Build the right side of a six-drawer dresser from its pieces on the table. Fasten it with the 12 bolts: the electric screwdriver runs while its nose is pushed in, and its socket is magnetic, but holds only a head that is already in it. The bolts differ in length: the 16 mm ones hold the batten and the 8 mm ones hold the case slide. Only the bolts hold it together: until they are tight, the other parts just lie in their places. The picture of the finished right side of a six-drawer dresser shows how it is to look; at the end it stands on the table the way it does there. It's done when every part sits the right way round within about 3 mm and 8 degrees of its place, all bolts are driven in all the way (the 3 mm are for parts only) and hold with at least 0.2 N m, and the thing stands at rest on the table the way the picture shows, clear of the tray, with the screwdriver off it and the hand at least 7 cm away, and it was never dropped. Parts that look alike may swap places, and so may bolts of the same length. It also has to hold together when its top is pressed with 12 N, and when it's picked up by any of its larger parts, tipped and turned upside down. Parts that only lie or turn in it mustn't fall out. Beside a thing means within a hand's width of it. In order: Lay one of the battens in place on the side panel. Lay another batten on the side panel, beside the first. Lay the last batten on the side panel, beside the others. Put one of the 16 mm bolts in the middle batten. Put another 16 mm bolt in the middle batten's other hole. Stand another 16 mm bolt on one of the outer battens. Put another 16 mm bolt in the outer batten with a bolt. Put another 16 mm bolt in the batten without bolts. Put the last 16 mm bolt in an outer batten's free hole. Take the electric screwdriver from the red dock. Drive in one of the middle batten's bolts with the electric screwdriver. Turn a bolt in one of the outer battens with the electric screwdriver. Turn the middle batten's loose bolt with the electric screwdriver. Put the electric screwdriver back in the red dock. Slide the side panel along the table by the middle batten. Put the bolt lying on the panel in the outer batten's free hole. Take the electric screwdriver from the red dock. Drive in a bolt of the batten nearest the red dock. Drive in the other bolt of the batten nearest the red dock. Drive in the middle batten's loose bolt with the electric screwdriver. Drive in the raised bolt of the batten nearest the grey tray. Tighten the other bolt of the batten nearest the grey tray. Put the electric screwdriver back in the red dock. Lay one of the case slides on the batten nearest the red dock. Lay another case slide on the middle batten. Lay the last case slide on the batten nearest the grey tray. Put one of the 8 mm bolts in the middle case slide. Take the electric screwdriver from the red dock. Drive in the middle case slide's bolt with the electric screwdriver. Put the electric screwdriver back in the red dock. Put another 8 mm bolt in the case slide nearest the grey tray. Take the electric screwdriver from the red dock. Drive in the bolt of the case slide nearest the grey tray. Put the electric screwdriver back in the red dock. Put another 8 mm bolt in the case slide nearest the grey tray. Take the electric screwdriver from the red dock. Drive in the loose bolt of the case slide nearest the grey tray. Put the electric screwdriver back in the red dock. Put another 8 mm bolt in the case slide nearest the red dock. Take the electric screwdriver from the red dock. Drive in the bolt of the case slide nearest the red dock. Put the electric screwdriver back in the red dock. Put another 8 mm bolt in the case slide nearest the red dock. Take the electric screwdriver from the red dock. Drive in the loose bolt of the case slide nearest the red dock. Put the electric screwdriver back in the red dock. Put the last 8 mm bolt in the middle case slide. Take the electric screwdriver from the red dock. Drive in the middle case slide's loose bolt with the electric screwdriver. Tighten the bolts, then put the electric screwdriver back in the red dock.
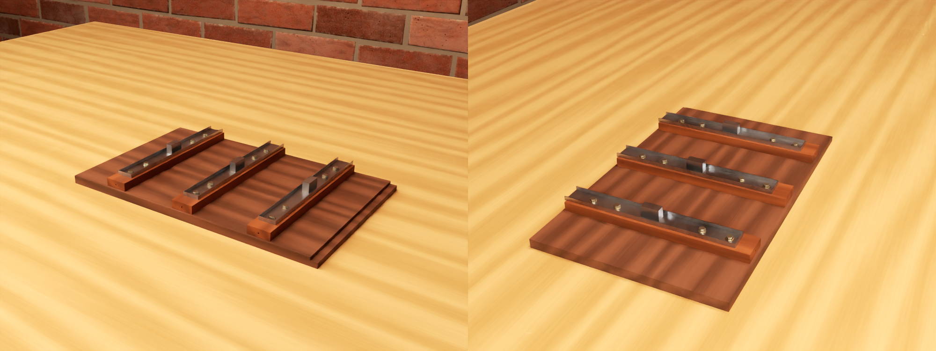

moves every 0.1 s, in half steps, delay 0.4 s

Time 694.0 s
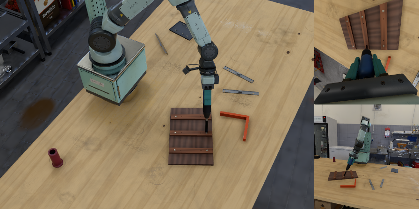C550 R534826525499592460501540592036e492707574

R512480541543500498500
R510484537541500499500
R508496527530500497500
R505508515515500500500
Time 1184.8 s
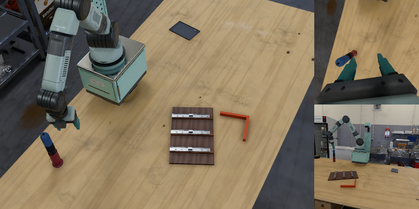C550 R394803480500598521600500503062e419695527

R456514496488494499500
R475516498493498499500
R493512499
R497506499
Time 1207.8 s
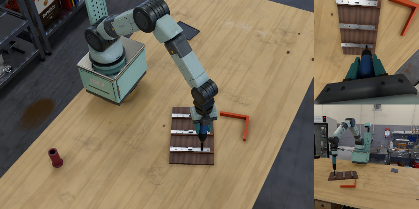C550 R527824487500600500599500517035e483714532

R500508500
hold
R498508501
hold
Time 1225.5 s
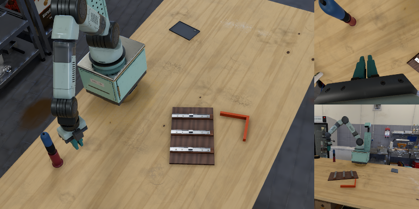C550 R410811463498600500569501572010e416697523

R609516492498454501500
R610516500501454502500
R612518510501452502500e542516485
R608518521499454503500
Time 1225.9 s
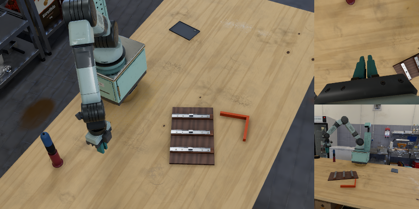C550 R433815460496600500542502591010e425700519

R609518532498454501500
R606516540498454501500
R602516541498456501500
R605516542499454503500
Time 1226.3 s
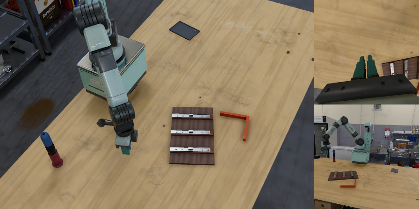C550 R456818461495600498509502600010e434703516

R604516540499456503500
R607516541500454500500
R604514545500454500500
R601514548498456501500
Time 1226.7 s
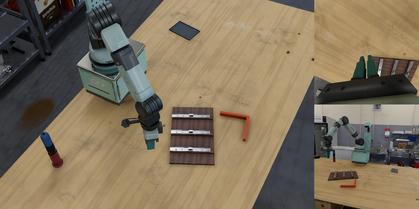C550 R477822469495600496477503597010e444705516

R601516557498456501500
R593518565498454501500
R584516574498454501500
R582514583497456499500
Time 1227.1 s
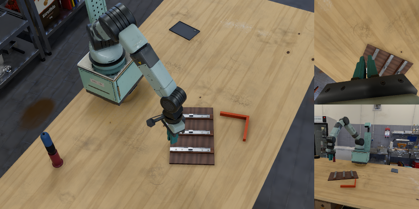C550 R499825477495600494447503585010e455708516

R574516585497458499500
R574514585498458501500
R576514589498456501500
R575514587497456499500
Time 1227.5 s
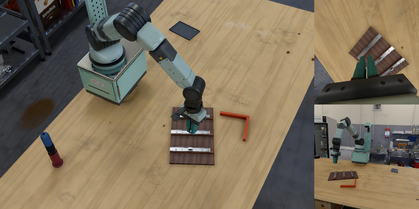C550 R518828491497600491422503563010e467711520

R574516589497456499500
R570514591497458499500
R564514596500456500500
R552516599500456500500
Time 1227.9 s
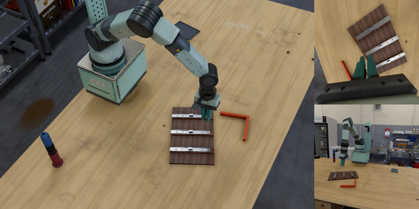C550 R533831509500599489407504537010e477714526

R539516601497458499500e534514535
R533516610497458499500
R528514610499458498500
R526516609499458498500
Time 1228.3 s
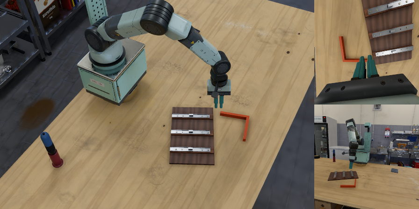C550 R547834528503599488400504506010e487718533

R524516610499458498500
R525514612499458498500
R526514615499458498500
R526516614499458498500
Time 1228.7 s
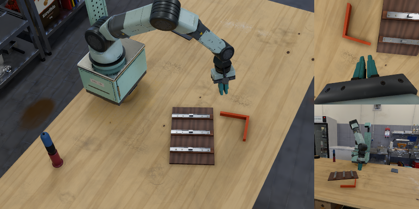C550 R554837550508599489403505476010e494720541

R520514612499458498500
R513514615499458498500
R504514615499458498500
R492514613499458498500
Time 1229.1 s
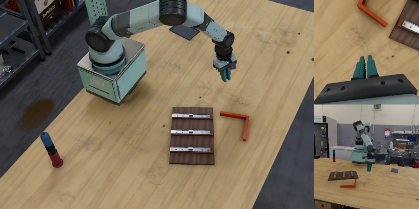C550 R560841573512599491415505448010e501724552

R482514614501458497500
R476514610501460497500
R473514609499460498500
R470514613499458498500
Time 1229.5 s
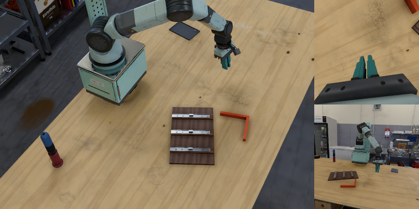C550 R562844596515599494434505425010e507728563

R471512610501460497500
R470514613501460497500
R468514609501462497500e507528554
R464514609501460497500
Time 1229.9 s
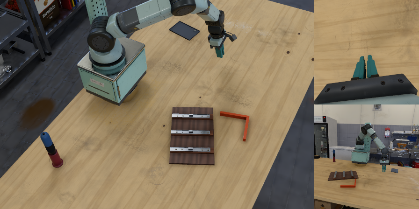C550 R557847619518598498459506409010e509731575

R458514605501460497500
R447514606501458497500
R442514599502460499500
R435514598502460499500
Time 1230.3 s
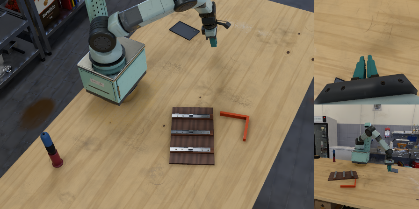C550 R551849642519598504486507401010e511736587

R435514589502464499500
R440512585501466497500
R448512574501470497500
R455514565502474499500
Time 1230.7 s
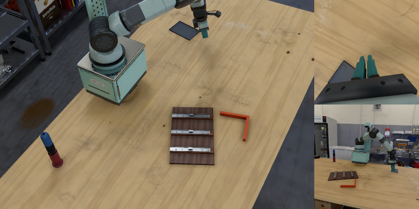C550 R540852664518598510516507402010e510740599

R467516548500480500500
R483518525500488500500
R492516510
R499510503
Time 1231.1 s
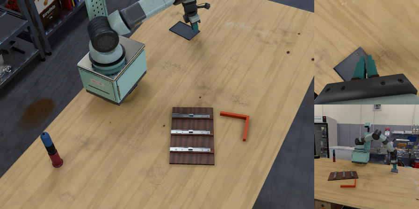C550 R528855680516598515538507408010e508744610

hold
hold
hold
hold
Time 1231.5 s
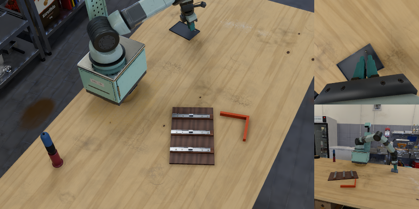C550 R525858685515598516545507411010e507748615

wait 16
R505502502
R518504510
R529506515
R532508516
R529510515
R521510512
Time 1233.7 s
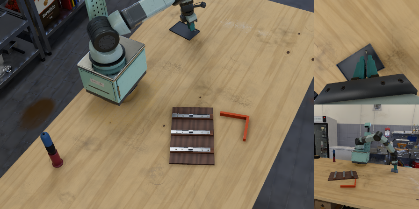C550 R525859686515598516545507411010e507748615

R512512508
R506514504
R503514501
R500508500
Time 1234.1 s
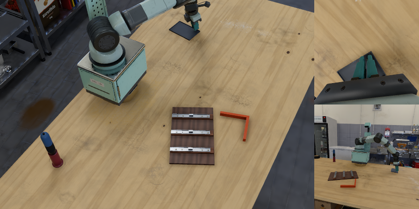C550 R531860689515598516545507411010e508754616

hold
hold
hold
hold
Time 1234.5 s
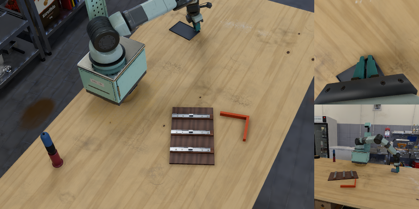C550 R533863690515598516545507411010e508757617

R500502500
R500504500500498500500
hold
R502502499
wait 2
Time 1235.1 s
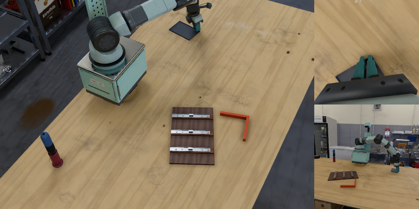C550 R533863690515598516545507411010e508757617

hold
hold
hold
R498500501
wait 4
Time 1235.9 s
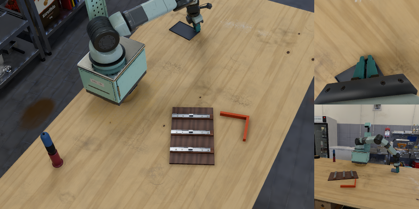C550 R533864689515598516546507411010e508758617

hold
hold
R500500500500500500503
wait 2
R500500500500500500495
Re503504497
hold
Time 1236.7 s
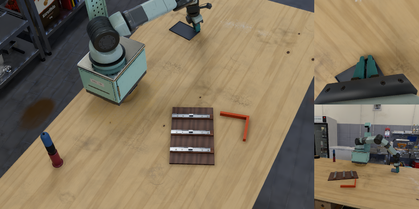C550 R533864690515598516546507411010e508758617

hold
hold
R500500500500500500497
hold
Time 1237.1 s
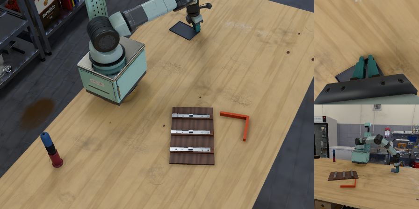C550 R533864690515598516546507411007e508758617

hold
hold
hold
hold
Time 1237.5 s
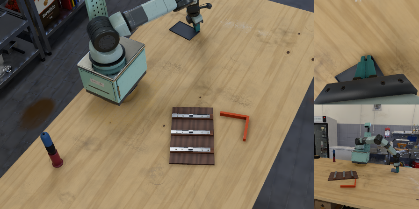C550 R533864690515598516546507411004e508758617

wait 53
R500490500
R500472500
R500452500
R498440501
R498430501
R499420498
R499418498
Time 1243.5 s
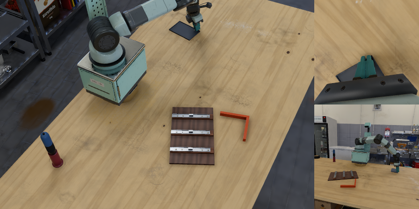C550 R533861690515598516546507411004e508756617

R500428500
R500442500e496472486
R502456499
R500474500
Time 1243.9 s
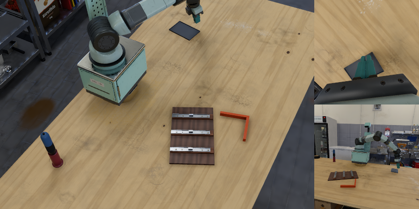C550 R533847690515597516546508411004e507746614

hold
R500498500
hold
hold
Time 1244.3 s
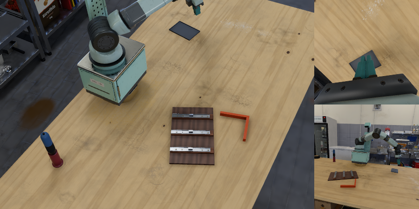C550 R533835689515598516546508411004e506739610

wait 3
R501502497500502500500
R502504495499504498500
R502506490499506498500
R501506488501508497500
R503508483502512499500
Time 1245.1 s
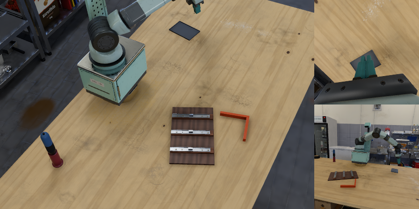C550 R533833689515598516546507411004e506739610

R503510483502514499500
R504512480499516498500
R504512476500516496500
R505512473501518497500
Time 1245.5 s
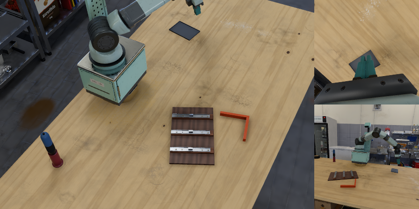C550 R533834687517597515541507409004e506738610

R504514470501522497500
R505514472500524496500
R503516468500524496500
R502516466500526496500
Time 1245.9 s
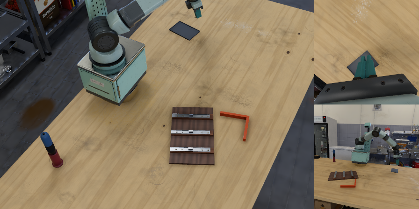C550 R534837683521597514531507405004e505736609

R504514465500530496500
R503514463499532494500
R502514457499534494500e480480518
R502514455498538492500
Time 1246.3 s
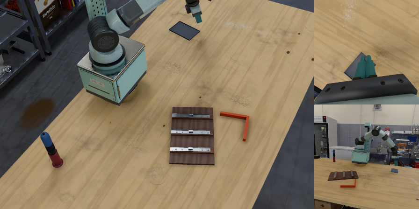C550 R535840677525596510514507401004e504733609

R503512453498544492500e472480530
R502510446497550493500e470482536
R501508440496560491500
R504504428492576488500e470492540
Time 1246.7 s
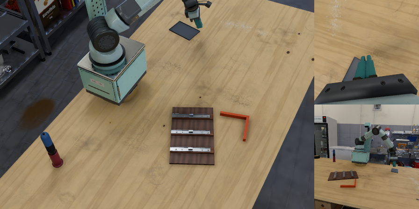C550 R535843669531595504491507401004e501729611

R508500411489594485500
R514494395484612483500
R515496383479620488500e527538496
R515498379477624493500
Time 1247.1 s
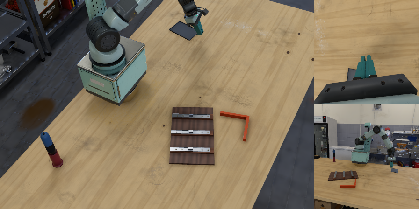C550 R535845657535593489455507411004e495726618

R511502379477626497500e561562455
R503502382477630504500e569570433
R495500383479634507500e573576409
R492498396482632513500e566572393
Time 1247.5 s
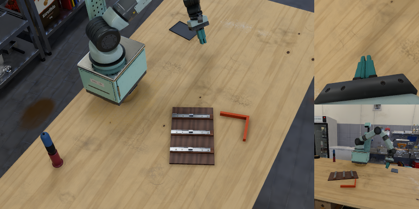C550 R538844636521586454405506469004e495729622

R490498410487626515500e554566383
R488496422490620518500e543556373
R490494434495610518500
R491494438499604516500e515528364
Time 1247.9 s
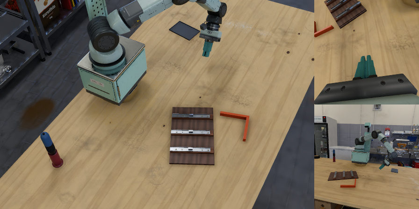C550 R539844612468578446418506557004e508742609

R494494443502598514500
R496494447504594514500e488504358
R496494449506588513500e477498359
R497492451508584512500e465494360
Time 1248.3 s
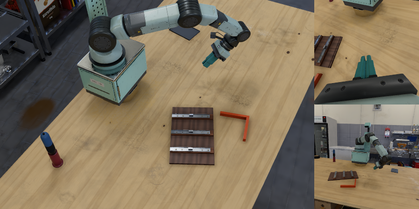C550 R537843596428569487487505599004e516753584

R498492452509578509500e454488369
R498492452509574509500e445488375
R497492451510572507500
R499490450511570506500e424488383
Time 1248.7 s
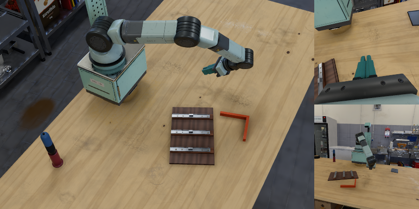C550 R535842585430561538550504586004e514755556

R499490450512568503500
R496492449512564503500e410498394
R496492447512562501500e403502404
R495490445512560501500e398506410
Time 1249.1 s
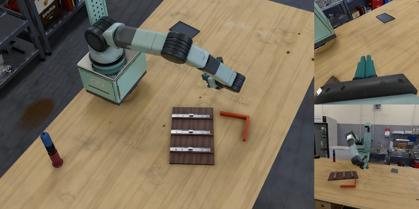C550 R535840575457554572587503550004e503752530

R494490448511554499500e399508423
R491490447510552498500e393514430
R489490448512550497500e390520438
R488490450509546496500e390524447
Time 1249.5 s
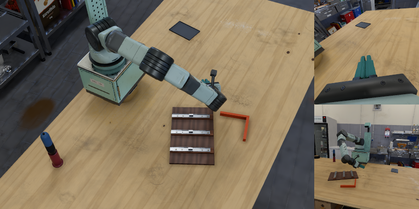C550 R534839564493546588600503506004e485751509

R486492449509544496500
R486490449508542494500e389534463
R484490450508540494500e385540469
R482490451508538494500
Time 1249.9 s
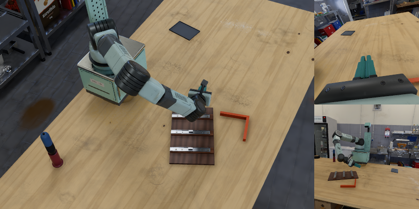C550 R532836553527539588595502470004e463754495

R480490452508538494500e390542486
R478492453506536495500e392546494
R479490455506534493500
R477490455506532493500e400546508
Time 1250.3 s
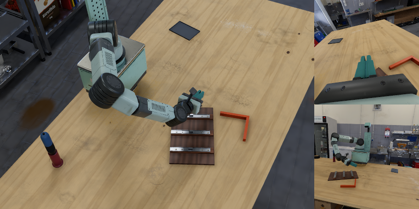C550 R528834543553533578583501444004e440760487

R478492457506530493500
R476492458504530494500e410546519
R475492461504528494500
R476490462504526494500e422544527
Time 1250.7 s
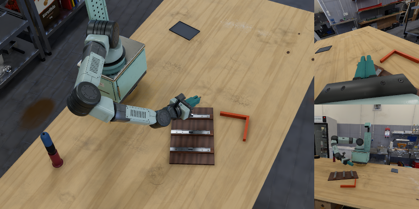C550 R524833534572527563566501425004e418769486

R475492465504524494500
R476492467502522495500
R477492469502520495500
R479492472502518495500e448534530
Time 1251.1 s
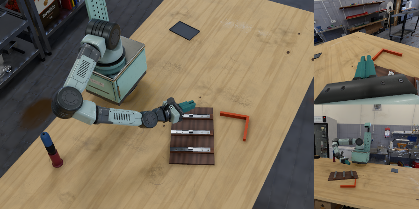C550 R519831525585522548549501413004e400778490

R478494475502516495500
R480494481500514496500
R483496481500512496500
R485496482501512497500
